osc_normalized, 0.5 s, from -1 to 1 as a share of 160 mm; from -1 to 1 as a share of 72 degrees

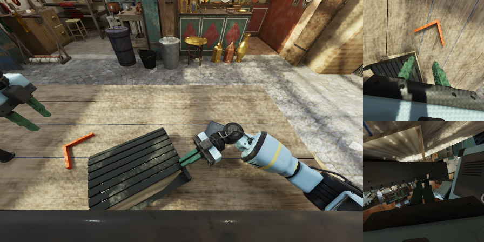R 358 -7 115, -46 87 -19, -89 -46 0, 6. L 434 438 256, 0 0 -100, 100 6 0, 46. Base. Head 0 50. Camera 194 0 538, 64 0 -77, 0 -100 0

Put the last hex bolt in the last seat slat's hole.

[0.001, 0.007, 0.000, 0.000, 0.000, 0.000, 0.61, 0.000, 0.000, 0.000, 0.000, 0.000, 0.000, 0.17, 0.000, 0.000, 0.000, 0.000, 0.000]
